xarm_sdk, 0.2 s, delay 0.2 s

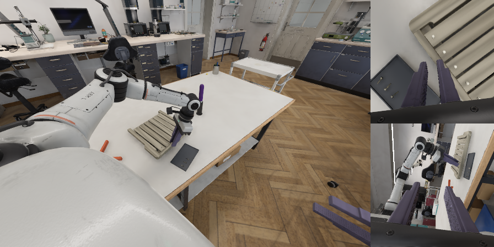R 433 -177 980, 0 100 0, 1 0 -100, 46. L 432 371 820, -32 22 -92, 50 87 4, 18. Base. Head 38 42. Camera 135 52 1349, 58 46 -67, 62 -78 0
right.set_servo_cartesian([432.7, -176.8, 979.6, -90.1, -0.3, 0.1])
right.set_gripper_position(306)
left.set_servo_cartesian([432.4, 370.8, 820.0, 177.7, -22.6, 151.0])
left.set_gripper_position(120)
base.move(0.0, 0.0, 0.0)
head.move(38.4, 42.2)

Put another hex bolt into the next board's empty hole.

right.set_servo_cartesian([432.8, -176.7, 979.6, -90.1, -0.3, 0.1])
left.set_servo_cartesian([425.8, 320.6, 820.2, 177.5, -34.7, 125.0])
head.move(38.5, 42.2)
